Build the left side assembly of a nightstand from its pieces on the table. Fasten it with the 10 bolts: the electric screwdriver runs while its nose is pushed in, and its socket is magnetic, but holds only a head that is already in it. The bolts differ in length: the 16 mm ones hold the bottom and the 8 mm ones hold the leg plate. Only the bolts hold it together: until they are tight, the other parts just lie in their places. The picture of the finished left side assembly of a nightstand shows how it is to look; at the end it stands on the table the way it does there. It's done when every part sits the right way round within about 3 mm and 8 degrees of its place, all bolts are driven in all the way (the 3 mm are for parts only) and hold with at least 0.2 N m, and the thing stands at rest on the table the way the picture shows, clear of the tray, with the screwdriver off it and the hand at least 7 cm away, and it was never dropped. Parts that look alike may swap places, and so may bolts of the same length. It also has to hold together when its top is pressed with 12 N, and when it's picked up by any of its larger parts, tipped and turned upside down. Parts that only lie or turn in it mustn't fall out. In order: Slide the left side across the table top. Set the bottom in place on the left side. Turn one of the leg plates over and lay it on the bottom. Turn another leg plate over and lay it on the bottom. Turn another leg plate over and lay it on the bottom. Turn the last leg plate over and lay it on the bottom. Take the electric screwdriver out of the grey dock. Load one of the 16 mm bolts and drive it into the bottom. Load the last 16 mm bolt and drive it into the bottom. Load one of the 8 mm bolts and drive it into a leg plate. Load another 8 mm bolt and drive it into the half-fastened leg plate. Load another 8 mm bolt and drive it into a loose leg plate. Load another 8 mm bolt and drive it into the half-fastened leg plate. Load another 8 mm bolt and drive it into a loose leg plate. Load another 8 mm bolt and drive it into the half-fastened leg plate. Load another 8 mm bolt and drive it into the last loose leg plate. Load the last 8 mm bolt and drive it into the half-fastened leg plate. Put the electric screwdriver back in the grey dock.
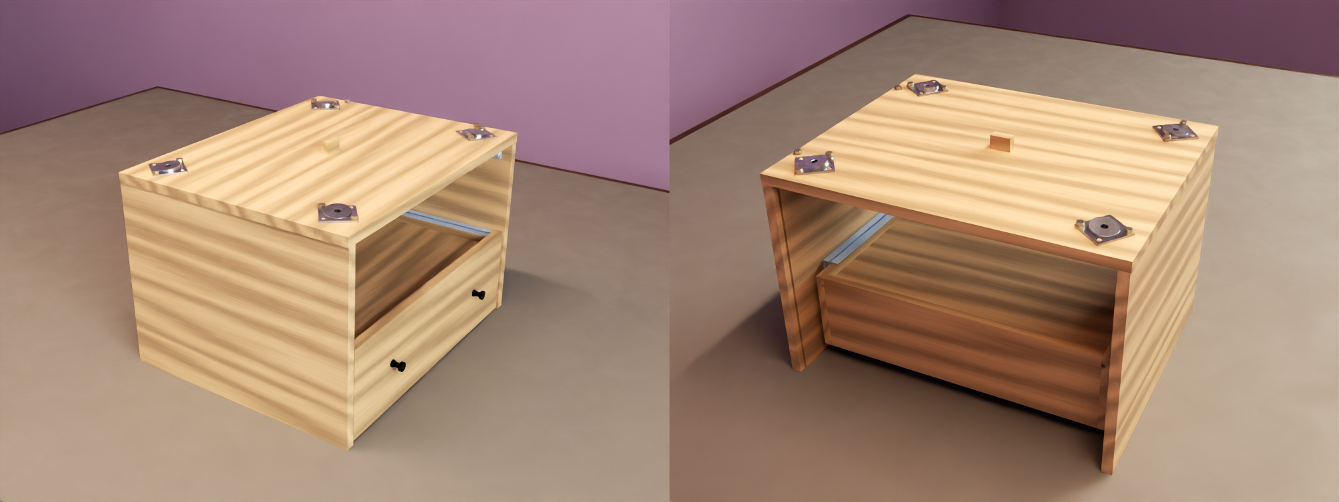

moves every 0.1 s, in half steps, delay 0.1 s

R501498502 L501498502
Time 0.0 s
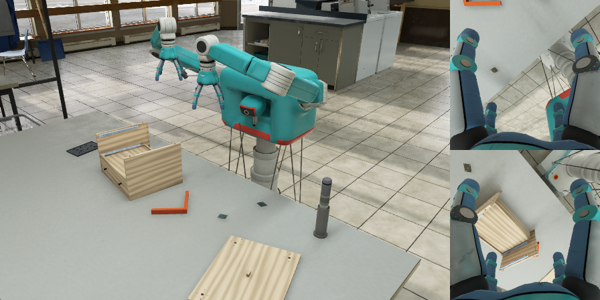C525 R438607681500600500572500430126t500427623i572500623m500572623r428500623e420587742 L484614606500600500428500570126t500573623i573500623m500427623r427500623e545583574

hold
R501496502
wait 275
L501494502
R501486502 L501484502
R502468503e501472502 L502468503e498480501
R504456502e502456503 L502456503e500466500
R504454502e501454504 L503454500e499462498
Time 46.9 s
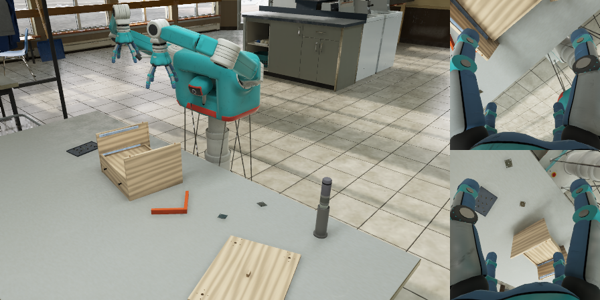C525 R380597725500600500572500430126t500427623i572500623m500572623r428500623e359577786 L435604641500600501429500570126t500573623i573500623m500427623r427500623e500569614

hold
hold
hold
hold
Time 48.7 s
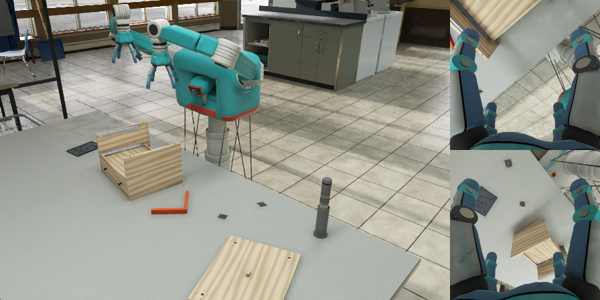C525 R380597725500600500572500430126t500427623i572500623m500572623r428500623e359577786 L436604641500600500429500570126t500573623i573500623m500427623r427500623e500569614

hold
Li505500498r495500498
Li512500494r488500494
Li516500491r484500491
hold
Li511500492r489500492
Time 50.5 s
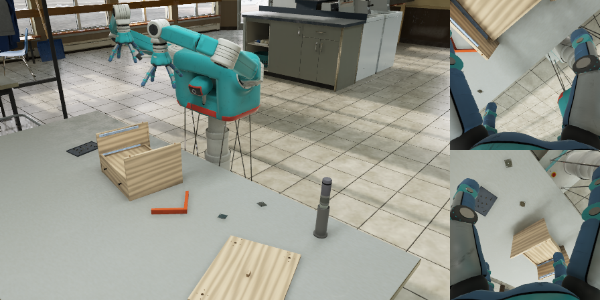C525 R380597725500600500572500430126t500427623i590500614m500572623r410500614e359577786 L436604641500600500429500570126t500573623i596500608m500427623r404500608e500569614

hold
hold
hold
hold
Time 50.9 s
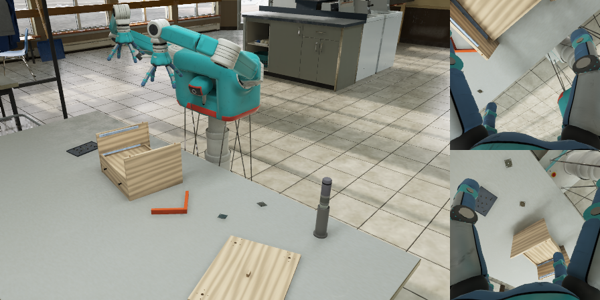C525 R380597725500600500572500430126t500427623i597500608m500572623r403500608e359577786 L436604641500600500429500570126t500573623i596500608m500427623r404500608e500569614

hold
hold
hold
hold
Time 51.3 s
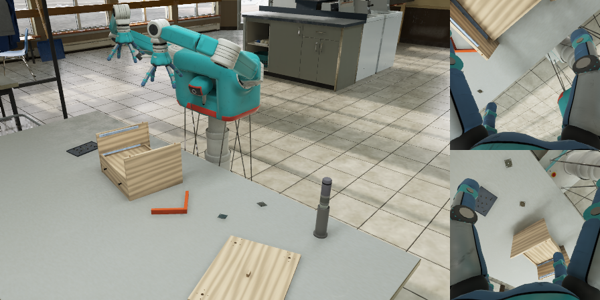C525 R380597725500600500572500430126t500427623i597500608m500572623r403500608e359577786 L436604641500600500429500570126t500573623i596500608m500427623r404500608e500569614

hold
hold
hold
hold
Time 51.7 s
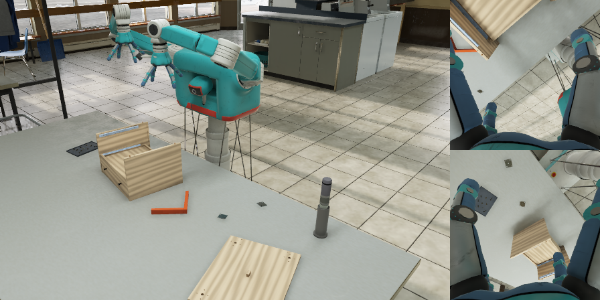C525 R380597725500600500572500430126t500427623i597500608m500572623r403500608e359577786 L436604641500600500429500570126t500573623i596500608m500427623r404500608e500569614

R501498502500498500500t500502500m500498500 Lt500497500m500503500
R504500495500492500500t500505501i499500501m500494502r501500501e502496499 L503502498500498500500t500495502i499500501m500508503r501500501
R508506487500482500500t500511503i497500502m500484504r503500502e504490495 L506506491t500488504i495500504m500518505r505500504
R514516472500464500500t500521504i495500504m500469504r505500504e503484488 L508516481500498500500t500478504m500533504
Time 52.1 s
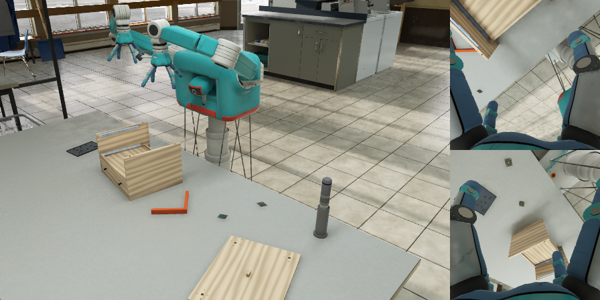C525 R380598724500600500573499432126t500430624i596500608m500570624r404500608e359577786 L436604640500600500428500570126t500570624i596500608m500430624r404500609e500569613

R519524458498448501500t500525503i495500504m500463502r505500504e505480476 L512524473500496500500t500475502i495500504m500538501r505500504
R523532448498434501500t500525500i495500504m500463496r505500504e504480465 L515530466500496500500t500477499i495500504m500535496r505500504
R527538442500424500500t500519497i495500504m500473493r505500504 L516536461500496500500t500483496i495500504m500525493r505500504
R528540437500420500500t500493496i505500495m500513496r495500495 L516538458500494500500t500504496i506500495m500488496r494500495
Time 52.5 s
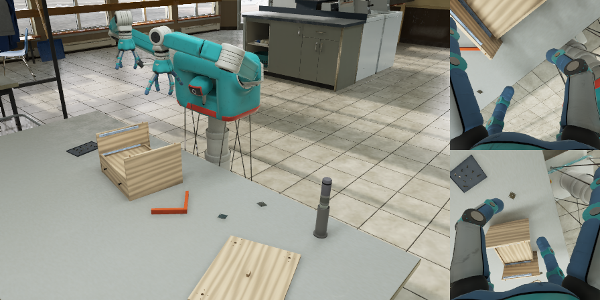C525 R384604714500600500595500470054t500460627i590500614m500528626r410500614e360573780 L438611634500600500426500568054t500540627i590500614m500473626r410500614e504573610

R526542435500418500500t500481497i507500494m500513499r493500494 L517540460500494500500t500518497m500488498
R528542437498418501500t500488498e496524428 L517540460498494501500t500511499
R529540438498420501500t500506499m500499500 L519540458498494501500t500495499m500501500
R530540440498418501500t500513500m500495500 L519546456500494500500t500488499
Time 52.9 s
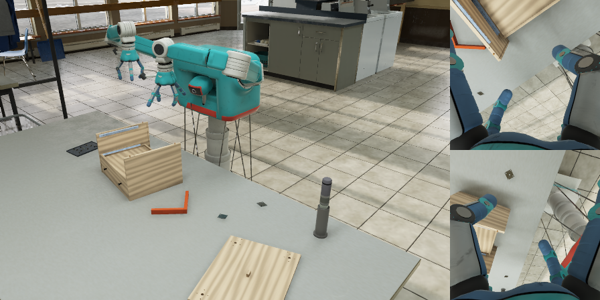C525 R390614700500600500595500531074t500449623i595500609m500537623r405500609e358577765 L442621624500600500423500564071t500550624i595500609m500465623r405500609e510578606

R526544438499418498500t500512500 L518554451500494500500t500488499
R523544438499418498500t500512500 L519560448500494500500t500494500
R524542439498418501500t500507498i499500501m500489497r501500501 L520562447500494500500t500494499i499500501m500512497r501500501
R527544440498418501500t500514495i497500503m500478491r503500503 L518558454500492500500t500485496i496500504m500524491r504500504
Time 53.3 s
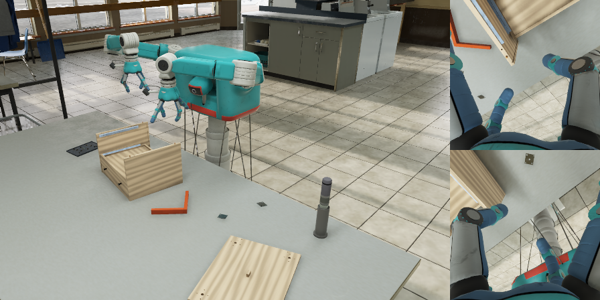C525 R396625686501600500559499580053t500465624i596500608m500532623r404500608e360585749 L446634613500600500420500561055t500537623i596500608m500468623r404500608e516585603

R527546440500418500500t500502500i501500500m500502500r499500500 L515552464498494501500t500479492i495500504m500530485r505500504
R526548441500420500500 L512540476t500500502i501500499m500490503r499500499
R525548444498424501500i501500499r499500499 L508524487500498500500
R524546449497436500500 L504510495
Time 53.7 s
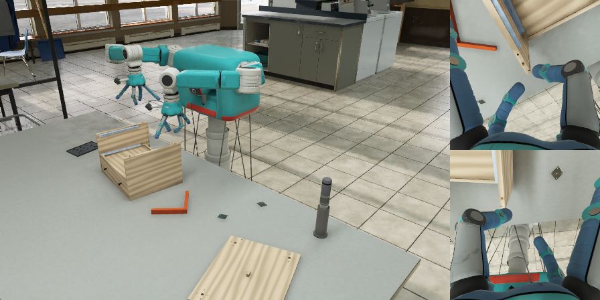C525 R400634674501600501510499599042t500470622i596500609m500526622r404500609e364593735 L448644606500600500418500558018t500521619i593500612m500490615r407500612e521591601

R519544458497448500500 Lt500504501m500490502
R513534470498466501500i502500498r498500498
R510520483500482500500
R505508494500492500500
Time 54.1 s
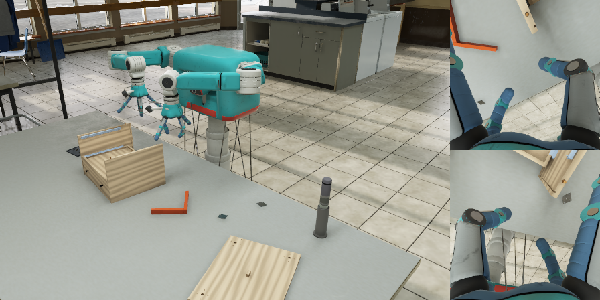C525 R404644664500600500470500595049t500469623i595500610m500531623r405500610e369599727 L449645605500600500418500557049t500532623i596500609m500469623r404500609e521591600

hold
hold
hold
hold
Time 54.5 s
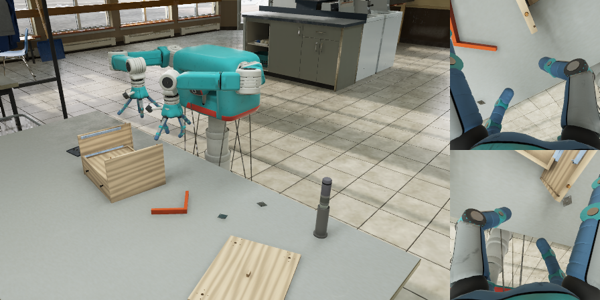C525 R405645663500600501468500595049t500469623i595500610m500532623r405500610e369600726 L449645605500600500418500557050t500532623i596500609m500468623r404500609e521591600

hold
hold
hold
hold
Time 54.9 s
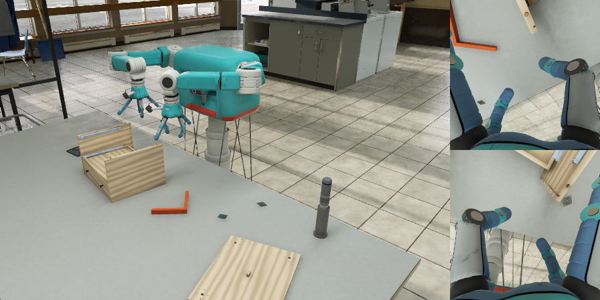C525 R405645664500600501468500595049t500469623i595500610m500532623r405500610e369600726 L448645605500600500418500557050t500532623i596500609m500468623r404500609e521591600

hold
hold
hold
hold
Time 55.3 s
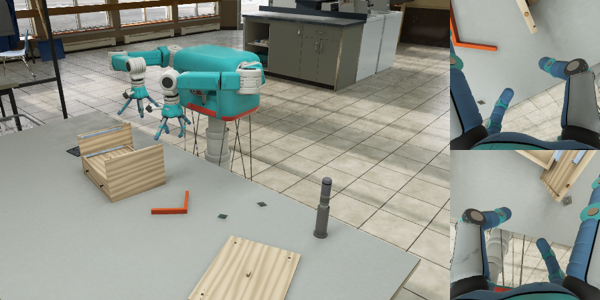C525 R405645664500600501468500595049t500469623i595500610m500532623r405500610e369600726 L448645605500600500418500557050t500532623i596500609m500468623r404500609e521591600

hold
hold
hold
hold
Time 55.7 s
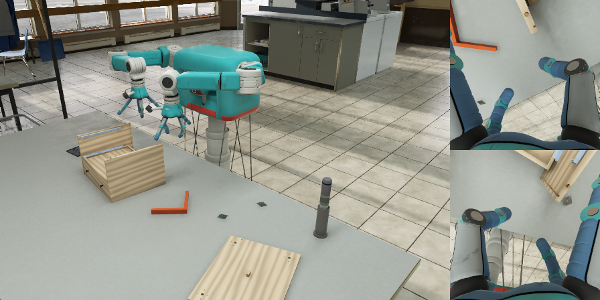C525 R405645664500600501468500595049t500469623i595500610m500532623r405500610e369600726 L448645605500600500418500557050t500532623i596500609m500468623r404500609e521591600

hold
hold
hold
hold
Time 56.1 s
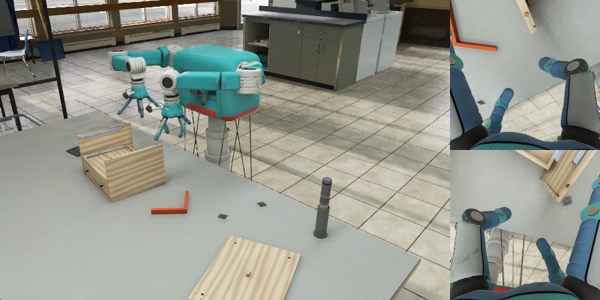C525 R405645664500600501468500595049t500469623i595500610m500532623r405500610e369600726 L448645605500600500418500557050t500532623i596500609m500468623r404500609e521591600

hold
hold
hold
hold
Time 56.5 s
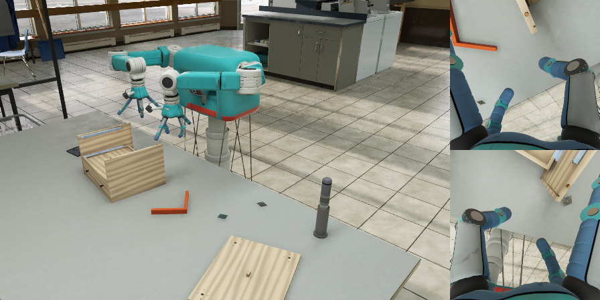C525 R405645664500600501468500595049t500469623i595500610m500532623r405500610e369600726 L448645605500600500418500557050t500532623i596500609m500468623r404500609e521591600

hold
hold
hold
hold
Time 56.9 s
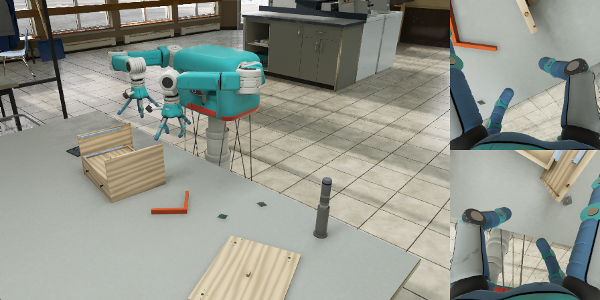C525 R405645664500600501468500595049t500469623i595500610m500532623r405500610e369600726 L448645605500600500418500557050t500532623i596500609m500468623r404500609e521591600

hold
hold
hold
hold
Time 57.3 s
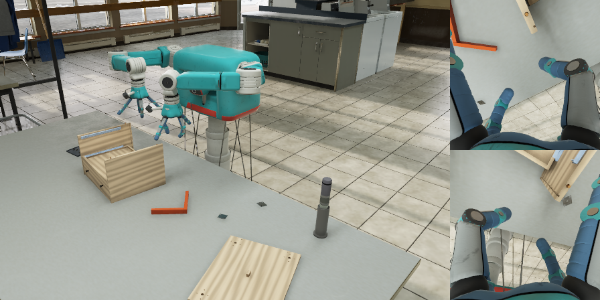C525 R405645664500600501468500595049t500469623i595500610m500532623r405500610e369600726 L448645605500600500418500557050t500532623i596500609m500468623r404500609e521591600

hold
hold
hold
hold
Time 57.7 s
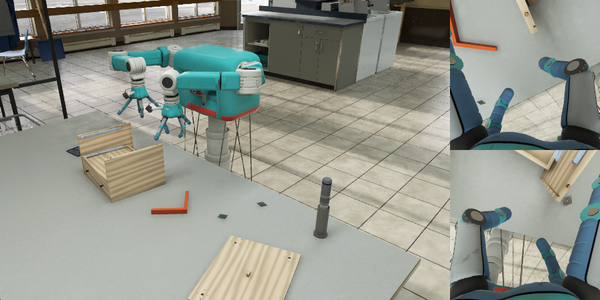C525 R405645664500600501468500595049t500469623i595500610m500532623r405500610e369600726 L448645605500600500418500557050t500532623i596500609m500468623r404500609e521591600

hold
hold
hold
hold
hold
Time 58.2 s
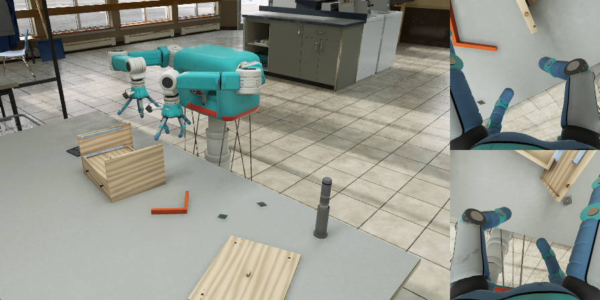C525 R405645664500600501468500595049t500469623i595500610m500532623r405500610e369600726 L448645605500600500418500557050t500532623i596500609m500468623r404500609e521591600

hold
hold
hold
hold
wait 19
